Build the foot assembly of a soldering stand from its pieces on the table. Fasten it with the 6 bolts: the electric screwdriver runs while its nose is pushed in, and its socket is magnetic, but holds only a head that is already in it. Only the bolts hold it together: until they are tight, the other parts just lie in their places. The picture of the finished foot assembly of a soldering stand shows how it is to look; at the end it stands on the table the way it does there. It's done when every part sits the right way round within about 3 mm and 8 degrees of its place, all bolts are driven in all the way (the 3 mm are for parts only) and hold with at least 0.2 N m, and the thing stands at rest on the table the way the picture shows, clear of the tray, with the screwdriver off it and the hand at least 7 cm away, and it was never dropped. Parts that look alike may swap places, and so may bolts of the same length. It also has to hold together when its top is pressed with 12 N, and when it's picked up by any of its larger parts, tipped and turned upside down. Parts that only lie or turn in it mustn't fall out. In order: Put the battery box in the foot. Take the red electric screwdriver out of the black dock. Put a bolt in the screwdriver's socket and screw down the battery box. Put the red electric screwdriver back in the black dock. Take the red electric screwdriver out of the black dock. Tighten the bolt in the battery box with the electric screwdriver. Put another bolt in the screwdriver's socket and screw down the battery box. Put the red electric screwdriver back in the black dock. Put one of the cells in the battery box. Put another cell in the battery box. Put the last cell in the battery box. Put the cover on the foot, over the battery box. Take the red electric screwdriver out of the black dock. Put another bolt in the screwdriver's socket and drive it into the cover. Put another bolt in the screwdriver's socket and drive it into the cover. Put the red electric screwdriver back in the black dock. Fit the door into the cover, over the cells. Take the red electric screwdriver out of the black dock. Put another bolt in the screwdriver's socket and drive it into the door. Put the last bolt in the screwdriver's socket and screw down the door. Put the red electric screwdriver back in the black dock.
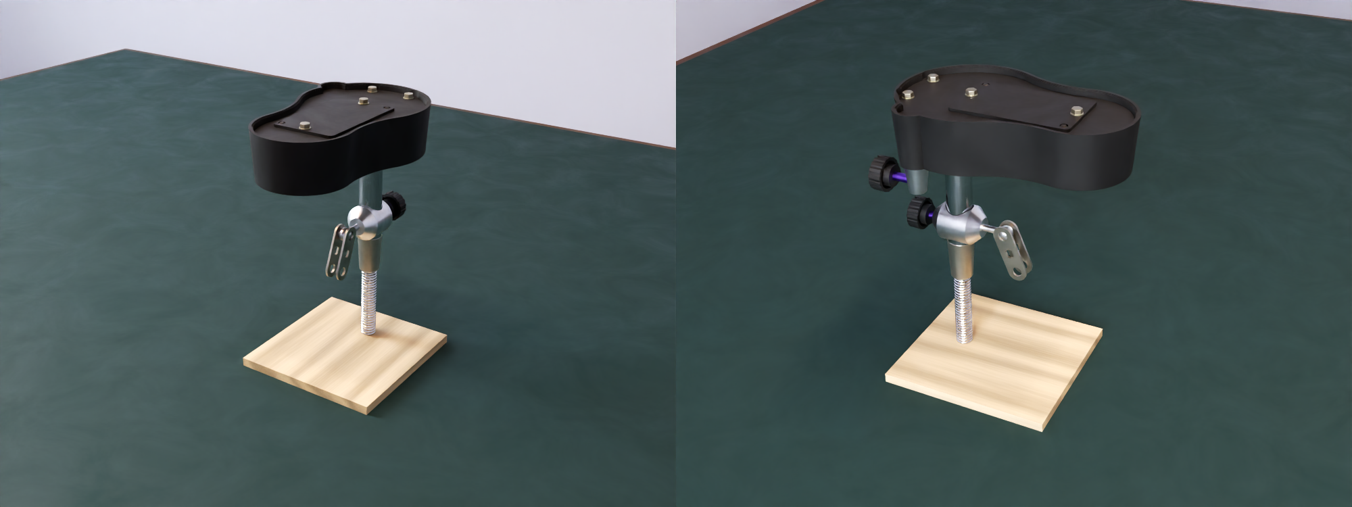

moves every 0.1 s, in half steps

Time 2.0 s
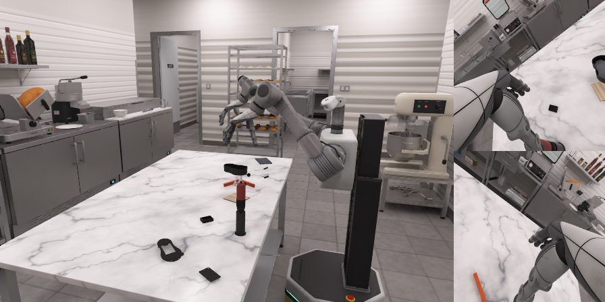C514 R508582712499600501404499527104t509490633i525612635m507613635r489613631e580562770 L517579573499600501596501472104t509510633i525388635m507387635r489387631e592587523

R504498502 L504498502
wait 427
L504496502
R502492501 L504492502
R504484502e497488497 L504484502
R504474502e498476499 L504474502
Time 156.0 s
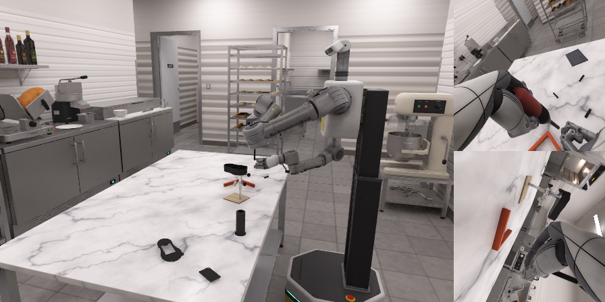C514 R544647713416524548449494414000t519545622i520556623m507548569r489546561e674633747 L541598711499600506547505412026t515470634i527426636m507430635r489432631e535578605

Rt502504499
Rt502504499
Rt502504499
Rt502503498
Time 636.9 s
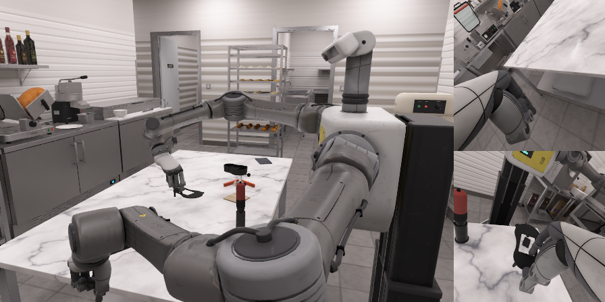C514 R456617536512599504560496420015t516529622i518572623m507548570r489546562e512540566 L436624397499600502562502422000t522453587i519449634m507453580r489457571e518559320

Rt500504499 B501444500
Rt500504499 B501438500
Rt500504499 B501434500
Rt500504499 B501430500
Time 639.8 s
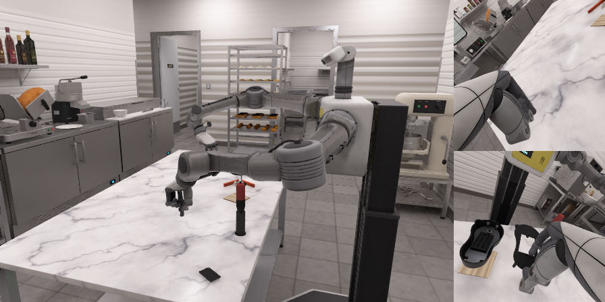C514 R483617637512599504560496420016t516528622i518572623m507548570r489546562e540540670 L464624499499600502563502422000t522453587i519449634m507453580r489457571e548558425

Rt500504499
Rt500504499
Rt500504499
Rt500504499
Rt500504499
Rt500504499
R506496505t499504499
R512490512t499504499
R524484524t499504499
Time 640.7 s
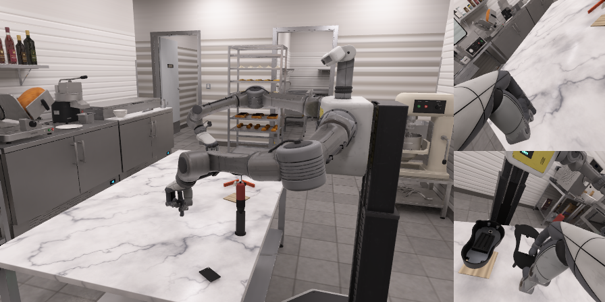C514 R484616638512599504560496420016t516528622i518572623m507548570r489546562e541539671 L464624499499600502563502422000t522453587i519449634m507453580r489457571e548558425

R539480540t499504499i501496499
R551484552t499504499e535480549
R558496557t499504499
R554510555t499505499
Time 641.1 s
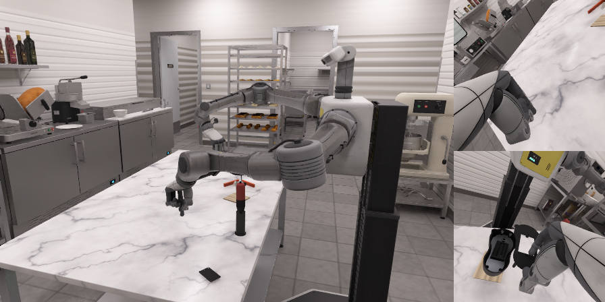C514 R494614648511599505560497420015t516529622i518572624m507548570r489546562e549534682 L464624499499600502562502422000t522453587i519449634m507453580r489457571e548558425

R545522547t499505499
R533526534t499505499e517508521
R523520521t499504499i500495498
R515510511t499504499
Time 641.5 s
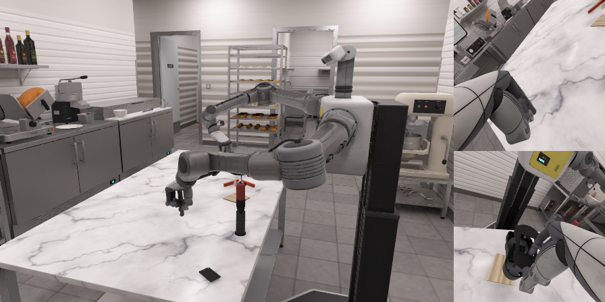C514 R501618655511599504560496420015t516529622i518572624m507548570r489546562e554535689 L464624499499600502563502422000t522453587i519449634m507453580r489457571e548558425

Rt499504499
R504500502t499504499
Rt499504499
Rt499504499
Rt499504499
Rt499504499
Rt499504499
Rt499504499
Rt499504499
Rt499504499
Rt499504499
Rt499504499
Rt499504499
Rt499504499
Rt499504499
Rt499504499
Rt499504499
Rt499504499
Rt499504499
Rt499504499
Rt499504499
Rt499504499
Rt499504499
Rt499504499
Rt499504499
Rt499504499
Rt499504499
Rt499504499
Rt499504499
Rt499504499
Rt499504499i501495498
Rt499504499
Rt499504499
Rt499504499
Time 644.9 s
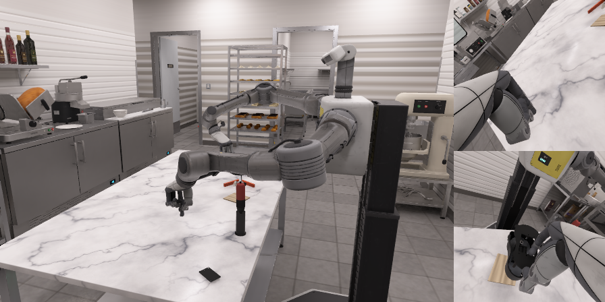C514 R501619655512599504560496420015t516529622i518572624m507548570r489546562e555535689 L464624499499600502563502422000t522453587i519449634m507453580r489457571e548558425

Rt499504499
Rt499504499
Rt499504499
Rt499504499
Rt499504499
Rt499504499
R504504500t499504499
R504510500501498498500t499504499
R503516499503496497500t499504499
R502522501503496497500t499504499
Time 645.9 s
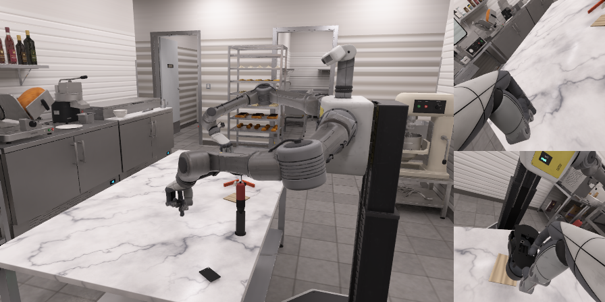C514 R501621655513599506561497421015t516529622i518572624m507548570r489546562e553537688 L464624499499600502563502422000t522453587i519449634m507453580r489457571e548558425

R502524501503496499500t499504499
R501522503t499504499
R502516501t499504499
R502510501t499504499
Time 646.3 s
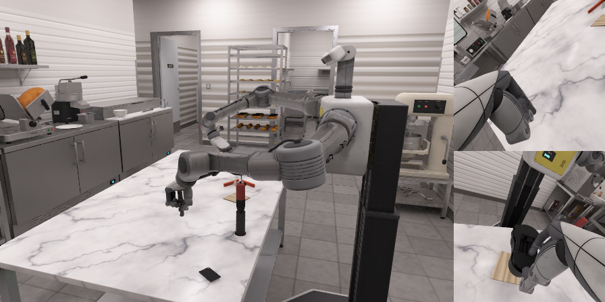C514 R501626655513599507563497422015t516529622i518572624m507548570r489546562e552540687 L464624499499600502563502422000t522453587i519449634m507453580r489457571e548558425

Rt499504499
Rt499504499
R504498502t499504499
Rt499504499
Rt499504499
Rt499504499
Rt499504499
Rt499504499
Rt499504499
Rt499504499
Rt499504499
Rt499504499
Rt499504499
Rt499504499
Rt499504499
Rt499504499
Rt499504499
Rt499504499
Rt499504499
Rt499504499
Rt499504499
Rt499504499
Rt499504499
Rt499504499
Rt499504499
Rt499504499
Rt499504499
Rt499504499
Rt499504499
Rt499504499
Rt499504499
Rt499504499
Rt499504499
Rt499504499
Rt499504499
R502500501502502501500t499504499
